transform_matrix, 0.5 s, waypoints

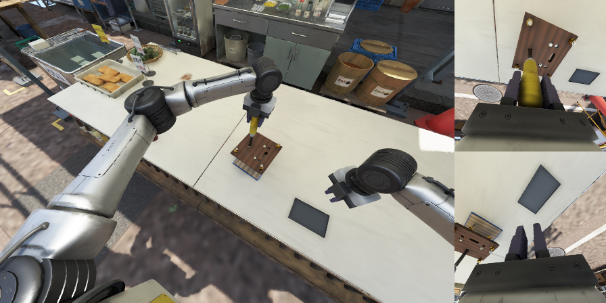R 502 -184 229, 0 0 -100, -70 -71 0, 15. L 621 144 275, 0 0 -100, 1 -100 0, 34. Base. Head 30 58. Camera 220 35 693, 46 27 -85, 50 -87 0
right matrix: 0.710 -0.704 0.000 0.502 -0.704 -0.710 -0.002 -0.184 0.001 0.002 -1.000 0.229; gripper: 0.015
left matrix: 1.000 0.006 -0.002 0.621 0.006 -1.000 0.000 0.144 -0.002 0.000 -1.000 0.275; gripper: 0.034
base: 0.000 0.000 0.000
head: 0.525 1.012

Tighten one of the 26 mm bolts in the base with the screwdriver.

right matrix: 0.710 -0.704 -0.001 0.502 -0.704 -0.710 -0.002 -0.185 0.001 0.002 -1.000 0.229
left matrix: 1.000 0.007 -0.002 0.620 0.007 -1.000 0.003 0.143 -0.002 -0.003 -1.000 0.266; gripper: 0.000
